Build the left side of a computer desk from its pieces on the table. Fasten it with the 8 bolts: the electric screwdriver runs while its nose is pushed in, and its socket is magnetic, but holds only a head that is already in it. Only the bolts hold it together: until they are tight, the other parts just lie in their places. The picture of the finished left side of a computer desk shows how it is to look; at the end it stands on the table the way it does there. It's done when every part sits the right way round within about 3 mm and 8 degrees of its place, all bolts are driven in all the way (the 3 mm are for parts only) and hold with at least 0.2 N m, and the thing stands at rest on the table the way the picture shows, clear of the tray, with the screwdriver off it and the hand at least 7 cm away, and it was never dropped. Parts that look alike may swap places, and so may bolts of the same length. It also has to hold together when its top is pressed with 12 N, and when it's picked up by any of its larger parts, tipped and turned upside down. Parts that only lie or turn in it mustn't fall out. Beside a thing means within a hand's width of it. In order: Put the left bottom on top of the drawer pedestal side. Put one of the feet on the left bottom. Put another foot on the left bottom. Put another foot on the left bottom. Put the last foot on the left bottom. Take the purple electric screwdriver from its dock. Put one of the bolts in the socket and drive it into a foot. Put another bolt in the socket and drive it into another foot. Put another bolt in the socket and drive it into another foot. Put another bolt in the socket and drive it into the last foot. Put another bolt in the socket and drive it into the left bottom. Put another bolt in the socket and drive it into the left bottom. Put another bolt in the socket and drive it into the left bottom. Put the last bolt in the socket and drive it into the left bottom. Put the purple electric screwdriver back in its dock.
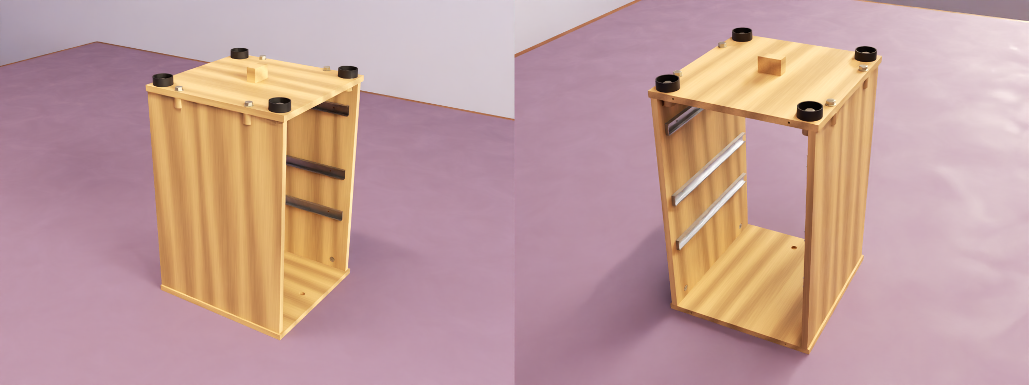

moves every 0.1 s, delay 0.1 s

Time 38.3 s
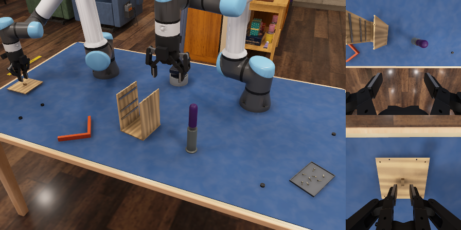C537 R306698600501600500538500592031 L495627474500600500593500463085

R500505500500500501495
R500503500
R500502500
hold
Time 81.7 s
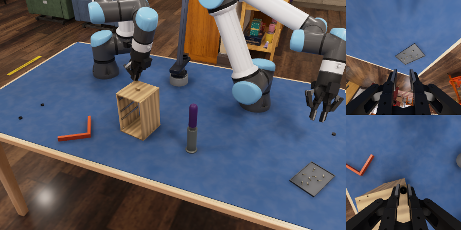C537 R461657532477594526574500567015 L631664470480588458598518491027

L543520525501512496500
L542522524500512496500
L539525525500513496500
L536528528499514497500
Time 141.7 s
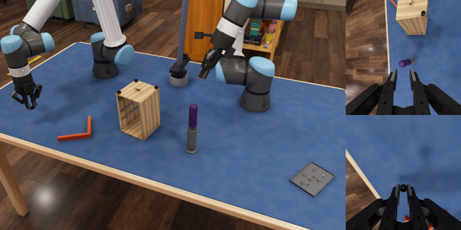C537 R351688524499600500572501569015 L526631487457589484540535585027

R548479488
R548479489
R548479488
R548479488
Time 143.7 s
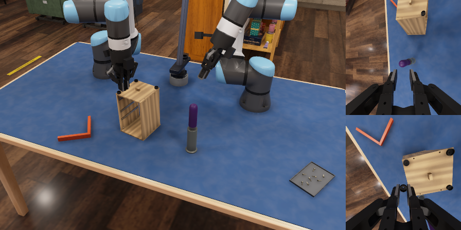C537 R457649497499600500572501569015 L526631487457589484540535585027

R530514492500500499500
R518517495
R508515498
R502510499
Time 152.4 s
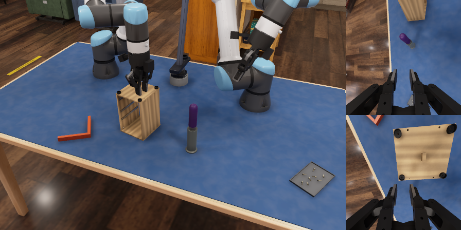C537 R471650494501600497556501583027 L555626476456588484540536584027

R511498498498482500503
R511498498497482500500
R510498498497482500500
R510497499497482500500
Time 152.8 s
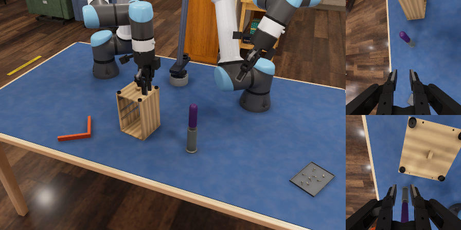C537 R477649493502600494528505596030 L556626475456588484540535584027

R511497498497482500504
R510498498498482500500
R510498498498482500500
R510497498497482500500
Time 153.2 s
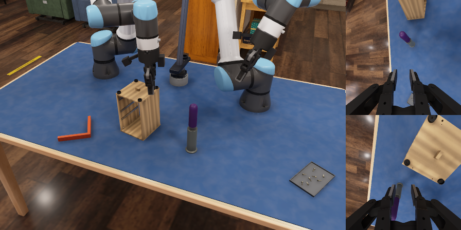C537 R481648492504600492504508600034 L556626475456589484540535585027

R511497498497482500503
R511498498497482501500
R510498499497482501500
R510498499497483501500
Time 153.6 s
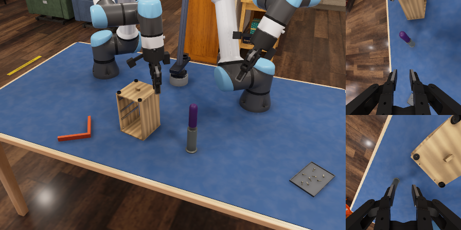C537 R486647491506599489476512596037 L556626475456589484540535585027

R510498498496483501503
R510498498496482501500
R510497499497482502500
R510497498497482502500
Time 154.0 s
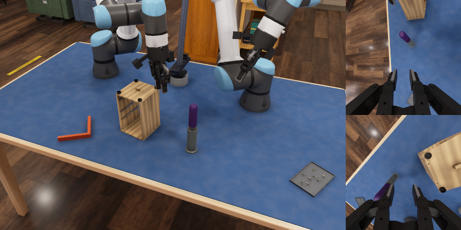C537 R491646491507599485448516584040 L556626475456589484540535585027

R510498498497483502504
R510497498496483502500
R511497498496482502500
R510497498496483502500
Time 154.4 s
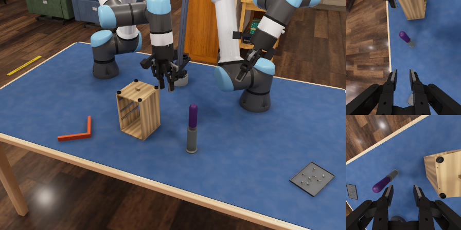C537 R495644490508598482427518565044 L556626475456589484540535585027

R510497498496483502503
R510497498496482502500
R511498498497482502500
R511498498496483503500
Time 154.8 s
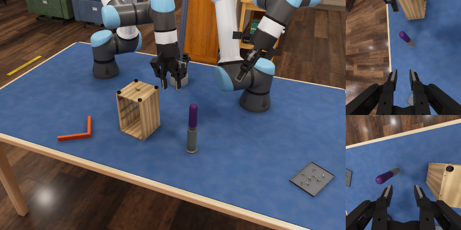C537 R500643489510597479411518542047 L556626475456589484540535585027

R510498498496483503504
R510497498496483503500
R510497498496483503500
R510497498496483503500
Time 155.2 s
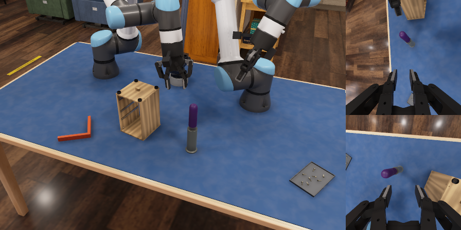C537 R504642488511597477403516520051 L556626475456589484540535585027

R511498498496482503503
R511498499495483503500
R510497499495483504500
R510497498495483504500
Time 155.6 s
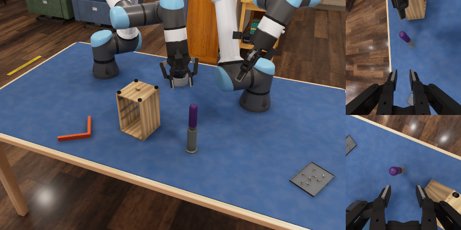C537 R509641487513595473401510489054 L556626475456589484540535585027

R510498497496483504503
R511502497496483504500
R511507496495483504500
R511517493496487503500
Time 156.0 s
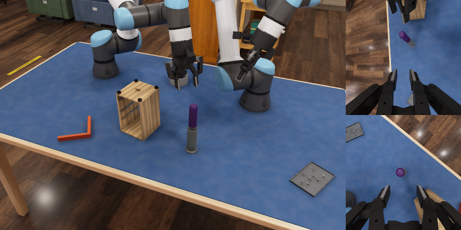C537 R514642486514594470407502463057 L556626475456589484540535585027

R509525490498492502500
R506523492
R503514495
R501507497
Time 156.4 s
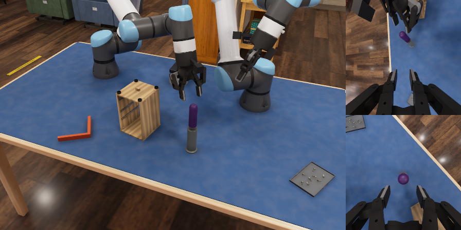C537 R517650483515594470410500456057 L556626475456589484540535585027

R500504498
hold
R500501500
hold
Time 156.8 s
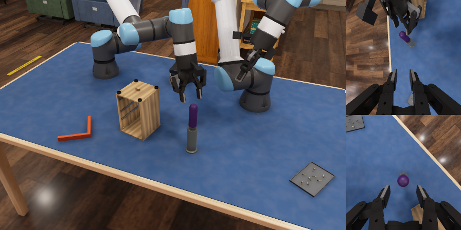C537 R517652482515594470410500456057 L556626475456589484540535585027

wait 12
R500502499
R501508498
R502514496
R504521493
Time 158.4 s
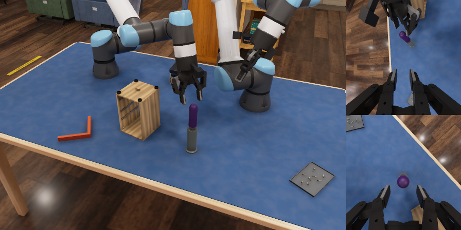C537 R517655481515594470410500456057 L556626475456589484540535585027

R504524492
R503523493
R503519494
R502513496
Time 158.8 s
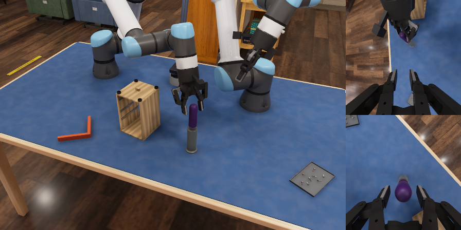C537 R519664478515594470410500456057 L556626475456589484540535585027

R502507498499500500500
R501502499
hold
hold
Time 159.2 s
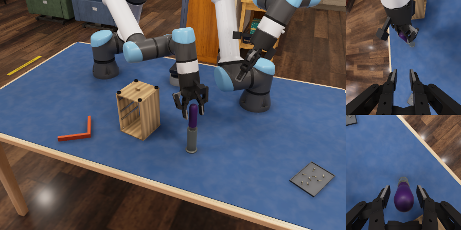C537 R519667478515594469410500456057 L557626475456589484540535585027

R500499500500500500460
R500499500500500500460
R500500500500500500460
R500501500500500500490
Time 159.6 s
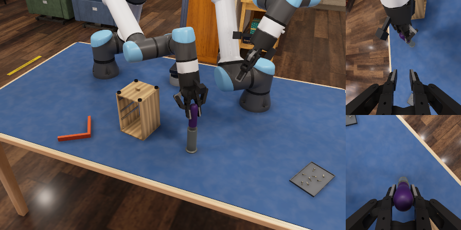C537 R519666478514594469410500457031 L556626475456589484540535585027

R500501500500500500490
R500501500500500500490
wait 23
R500500500 L501500499500500500503
R500493500 L504504498500502499500
R500484500 L509509496500505497494
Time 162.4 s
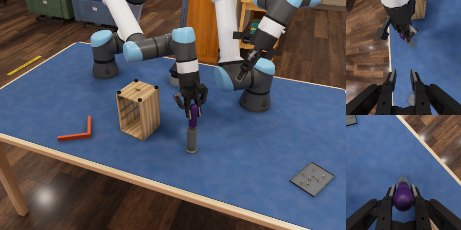C537 R519666478514594469410500457031 L557626475457589484541535584030

R500468500 L518515494499508495500
R500455500 L525521491498512494500
R500447500 L529525489498514493500
R500446501 L531527488499515492497
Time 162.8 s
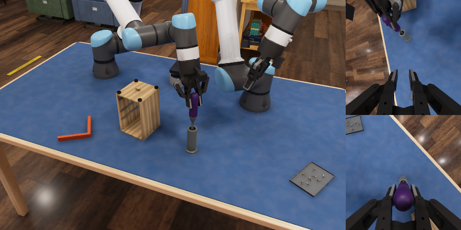C537 R519651478514594469410500457031 L566634472461591488555533577025

R491451506500499500500 L532527488499516491500
R479457513 L533528488499516492500
R469464519500498499500 L533527487499516492500
R463470523501497500500 L532528487500516492497
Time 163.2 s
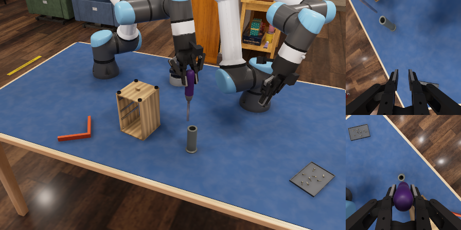C537 R513631481515594469410500455031 L580646466469595495575527560022

R461473524501497500500 L532527486501516492500
R460473524 L532526486501517492500
R460473525500498500500 L532526487501517493500
R460473525500497500500 L532527487501517494497
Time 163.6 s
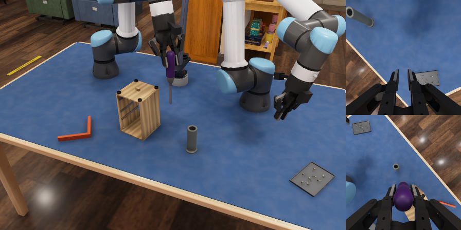C537 R496619492517594470412501452031 L594657461479598503590518539019

R460474525501497501500 L532527487501517494500
R460475524501498501500 L532526487502516494500
R460473524500498501500 L533527487502517494500
R461474524500498500500 L532528487502517494497
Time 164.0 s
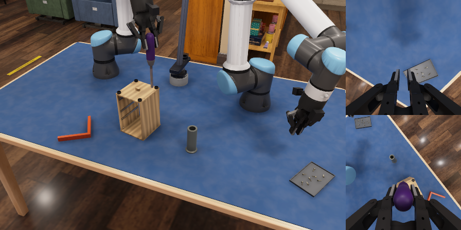C537 R476606504518594470414500448031 L610671454489599511599509512016

R463475523501498500500 L533528487503517494500
R466477521501498501500 L533527486504517495500
R474482516 L533527486504517496500
R483488510500499500500 L533528487504517496497
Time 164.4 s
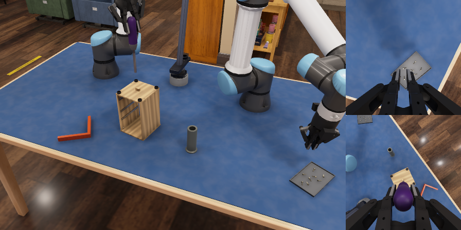C537 R462596513519594471416500446031 L624683448499598518599503486013

R492494505 L531531487504516496500
L527533488504514496500
R500500499 L519532491503510497500
L511527494501506498500
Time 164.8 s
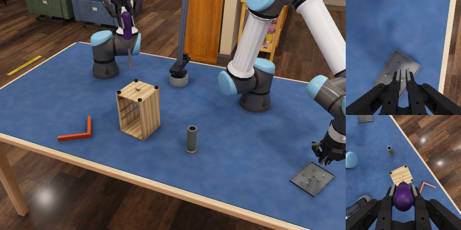C537 R460595515519594471416500445031 L635695444507597524595501468010

L506519497
R500499500 L502512499500501499500
L500507500
L500505500
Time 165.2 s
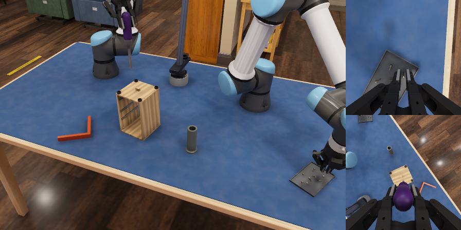C537 R460595514519594471416500445031 L637703443509597524593500464010

L500503500
L500502500
hold
hold
